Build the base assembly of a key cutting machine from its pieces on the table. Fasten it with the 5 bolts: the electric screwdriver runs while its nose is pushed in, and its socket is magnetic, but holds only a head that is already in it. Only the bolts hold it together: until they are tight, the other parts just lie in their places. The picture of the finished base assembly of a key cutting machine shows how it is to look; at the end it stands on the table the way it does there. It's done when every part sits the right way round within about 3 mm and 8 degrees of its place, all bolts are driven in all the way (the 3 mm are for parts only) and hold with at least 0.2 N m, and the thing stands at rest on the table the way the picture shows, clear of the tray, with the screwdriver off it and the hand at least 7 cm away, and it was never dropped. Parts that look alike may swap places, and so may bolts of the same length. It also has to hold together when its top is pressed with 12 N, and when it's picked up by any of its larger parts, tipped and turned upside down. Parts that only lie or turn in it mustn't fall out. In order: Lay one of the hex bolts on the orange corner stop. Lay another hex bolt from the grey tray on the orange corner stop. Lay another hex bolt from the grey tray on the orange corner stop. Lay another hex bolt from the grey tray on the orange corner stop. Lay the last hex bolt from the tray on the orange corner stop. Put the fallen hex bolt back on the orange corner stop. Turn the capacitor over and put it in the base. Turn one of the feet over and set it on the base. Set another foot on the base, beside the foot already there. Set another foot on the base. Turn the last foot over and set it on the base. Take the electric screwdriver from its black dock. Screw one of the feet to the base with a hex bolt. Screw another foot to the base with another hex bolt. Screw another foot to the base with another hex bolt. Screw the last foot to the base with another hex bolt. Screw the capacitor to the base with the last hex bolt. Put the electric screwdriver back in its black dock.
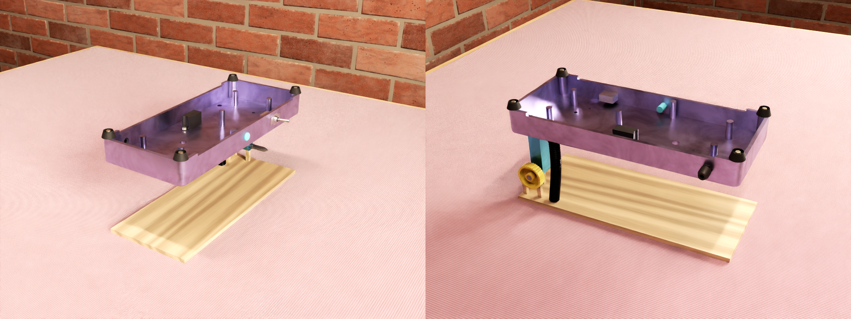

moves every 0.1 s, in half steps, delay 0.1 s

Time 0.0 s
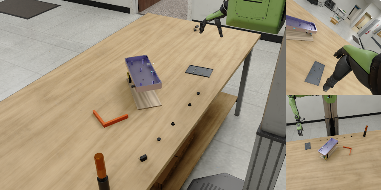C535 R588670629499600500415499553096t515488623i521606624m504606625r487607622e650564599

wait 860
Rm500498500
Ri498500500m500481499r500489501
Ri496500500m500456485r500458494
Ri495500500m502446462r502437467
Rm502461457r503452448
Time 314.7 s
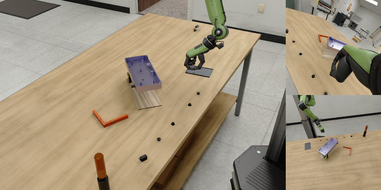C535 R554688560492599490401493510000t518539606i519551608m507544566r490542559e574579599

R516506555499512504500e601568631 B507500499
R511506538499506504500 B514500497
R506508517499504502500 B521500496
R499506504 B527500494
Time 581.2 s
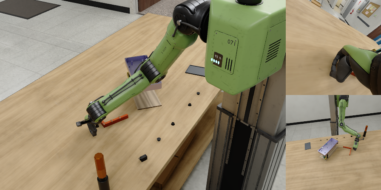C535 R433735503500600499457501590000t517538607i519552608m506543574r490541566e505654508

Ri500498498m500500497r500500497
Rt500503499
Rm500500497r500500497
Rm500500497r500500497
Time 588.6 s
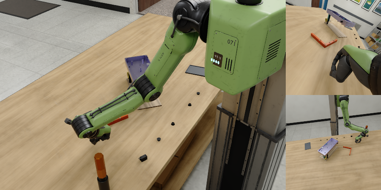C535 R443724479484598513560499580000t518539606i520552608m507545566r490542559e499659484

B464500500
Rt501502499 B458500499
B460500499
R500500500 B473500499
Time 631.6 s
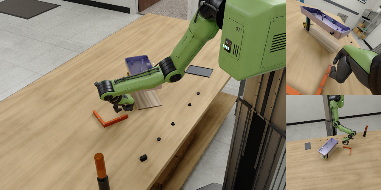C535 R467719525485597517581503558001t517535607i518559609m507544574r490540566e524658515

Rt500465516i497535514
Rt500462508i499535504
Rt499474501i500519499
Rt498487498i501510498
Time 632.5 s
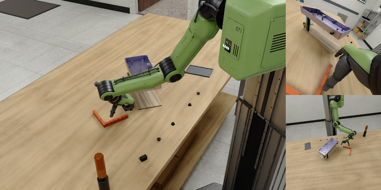C535 R467719525485597517581503558072t515488623i515606623m507544574r490540566e524658515

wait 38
R493492502499496504500t500513502i500492502
R483478504499492508500t500516501i500489501
R477462517500488511500t500514500i500486501
R476452536503480510500t500510500i500488500
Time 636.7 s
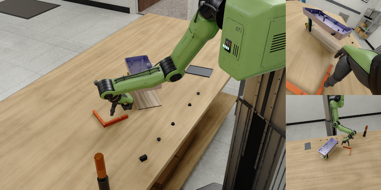C535 R465717525481597516580505560056t515499625i515598625m507544574r490540566e524658517

R479444552506474507500t500513500i500487500
R482436560511470504500t500515500i500488500
R484434560512468502500t500512500i500488500
R487436553513468500500t500509500i500488500
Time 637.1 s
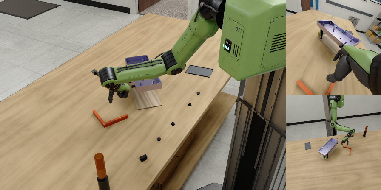C535 R460704535473595517567506574032t515515625i515581625m507544574r490540566e527655527

R491438546515468499500t500500499i500497500
R494438540515468499500t500511497i501488497m500500498r500500498
R498442535515470495500t502523493i503477493m500500497r500500497
R504448529515470493500t503529491i504472490m500500497r500500497
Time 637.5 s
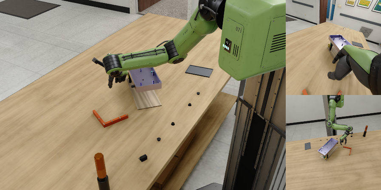C535 R457691545469593519546498589018t515524623i516570625m507544574r490540566e529648540

R507454526516470491500t502519494i503483494m500500497r500500497
R511462523518472487500t498484506i497517506m499500502r500500503
R515470523516474485500t498484505m499500504
R519476522517474483500
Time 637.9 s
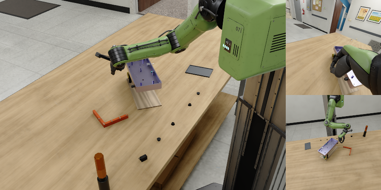C535 R459681551471593523525484596000t516540621i518554622m506544571r490540563e532641550

R523482519516476480500m500500501
R525486518517478478500t500498500
R527492519515478478500
R530498522515480476500
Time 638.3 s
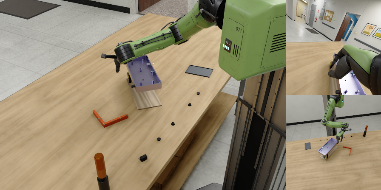C535 R464676556479593530503470595015t515526624i515568626m506544574r490540566e535635557

R534502523516482474500
R534506523514484473500
R536508524514484473500
R540508525515486471500
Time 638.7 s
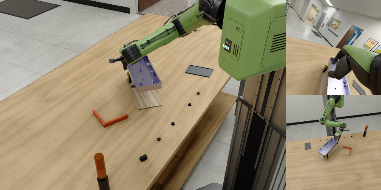C535 R472677562492592539483460590015t515526624i515568626m506544574r490540566e539629563

R541508526515486471500
R541510526515486471500
R543510527513488471500
R545508528514488469500
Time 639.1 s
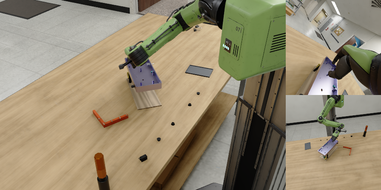C535 R482679568507587549463456582015t515526624i515568626m506544574r490540566e542623567

R545506528514488469500
R543506527513490471500
R543504527513490471500
R543502527514490469500
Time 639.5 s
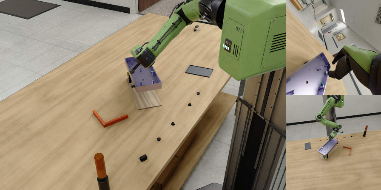C535 R492680575521578559447459574015t515526624i515568626m506544574r490540566e545617570

R544502525512490468500
R540502524511490470500
R535500521510492474500
R529500519508494479500
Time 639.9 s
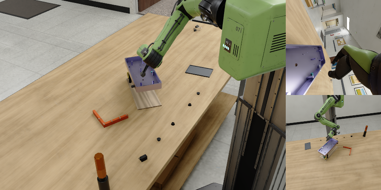C535 R502680581532566568432466565015t515526624i515568626m506544574r490540566e546612573

R524498515506494483500
R519498511506496485500
R512498507504498489500
R505500504
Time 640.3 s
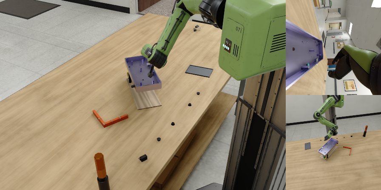C535 R508679585538557573425473560015t515526624i515568626m506544574r490540566e546609574

R502500501
hold
hold
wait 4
R500492500
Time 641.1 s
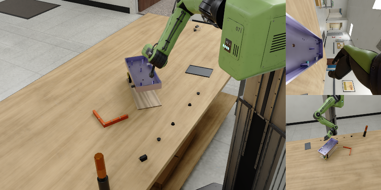C535 R509679585539555574424474560015t515526624i515568626m506544574r490540566e547609574

R500476500e500476500
R500460500e500460500
R500452500e500450500
R500448500e500448500
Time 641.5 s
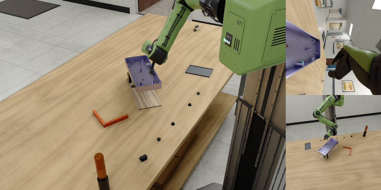C535 R509673585539555574424474560015t515526624i515568626m506544574r490540566e547604574

R500452500e500452500
R500464500e502462501
R500482500
hold
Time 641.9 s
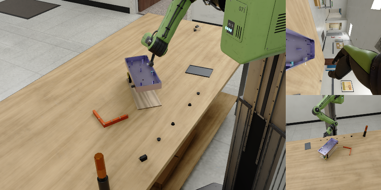C535 R509664585539555574424474560015t515526624i515568626m506544574r490540566e547594574

hold
R500500500
hold
hold
hold
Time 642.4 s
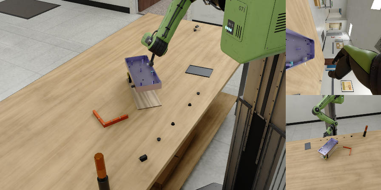C535 R509664585539555574424474560015t515526624i515568626m506544574r490540566e547594574

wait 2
B500500502
R493498495498498499500 B500500509
R485494490498496499500 B500500519
R474490484497494501500 B500500528
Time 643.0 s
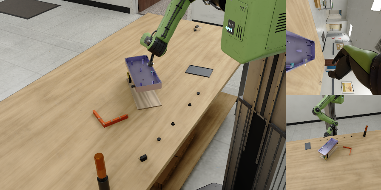C535 R506664583537556575422474558015t515526624i515568626m506544574r490540566e545594574

R469490480496492500500 B500500536
R471492481496492499500 B500500544
R475490480496494499500 B500500551
R478490479496494499500 B500500557
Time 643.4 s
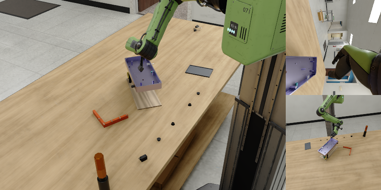C535 R486662568524557578414476544015t515526624i515568626m506544574r490540566e531594567

R480492480496494499500 B500500564
R483492483496494499500 B500500569
R487492484498494499500 B500500574
R489494483498494499500 B500500576
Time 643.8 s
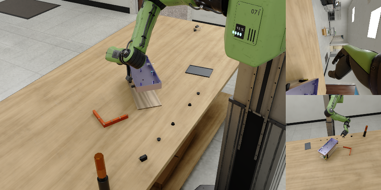C535 R463660540505559580405478522015t515526624i515568626m506544574r490540566e511594553

R493496485 B500500579
R495496490500498500500 B500500580
R498498493500498500500 B500500581
B500500580
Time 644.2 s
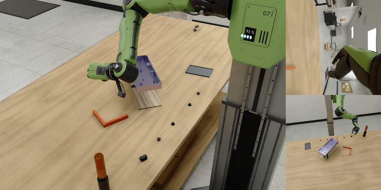C535 R447660504484560578402479496015t515526624i515568626m506544574r490540566e491594530

R501500498 B500500578
R501500503 B500500576
R502502507 B500500572
R502504511501502503500 B500500567
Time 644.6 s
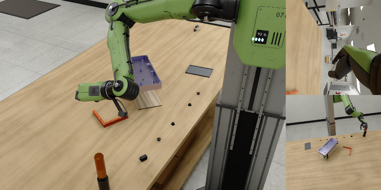C535 R441660469466560572406479473015t515526624i515568626m506544574r490540566e477593504

R503504516501504503500 B500500561
R503506520501506503500 B500500555
R502506522501506503500 B500500548
R502506524500506504500 B500500540
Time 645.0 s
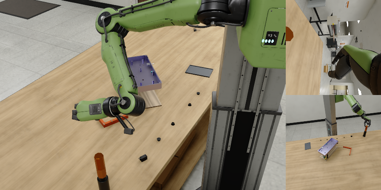C535 R442661445455559567411477460015t515526624i515568626m506544574r490540566e471593482

R500508528500506504500 B500500532
R499510532503508503500 B500500523
R498510533503508503500 B500500514
R499508536500508504500 B501500506
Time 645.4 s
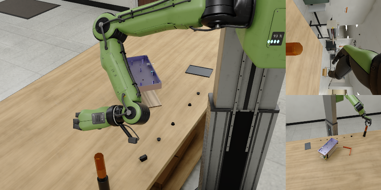C535 R444663438451557566413476456015t515526624i515568626m506544574r490540566e470593472

R498508533500506504500 B504500501
R499506525501504503500 B512500500
R501504513501504503500 B521500500
R500502500 B529500500
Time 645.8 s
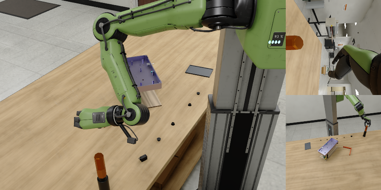C535 R444664441452556567413474459015t515526624i515568626m506544574r490540566e471593470

B537500500
B544500500
B550500500
B556500500
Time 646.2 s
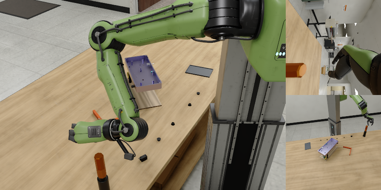C535 R442664424452556568412474460015t515526624i515568626m506544574r490540566e470593455

B560500500
R501502496 B564500500
B567500500
B569500500
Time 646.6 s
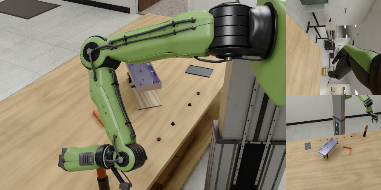C535 R440664397452556568412474460015t515526624i515568626m506544574r490540566e468593429

B570500500
B569500501
B567500501
B564500500
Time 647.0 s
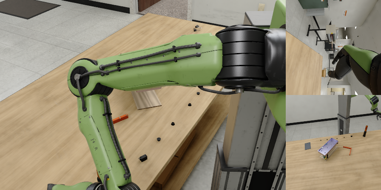C535 R438664366452556568412474460015t515526624i515568626m506544574r490540566e466593398

B561500500
B557500500
B550500501
B544500500
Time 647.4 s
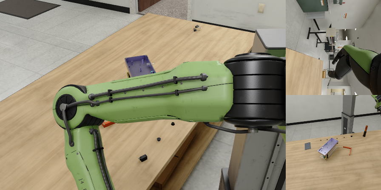C535 R436664339452556568412474460015t515526624i515568626m506544574r490540566e464593371

B537500500
B530500500
B521500500
B513500500
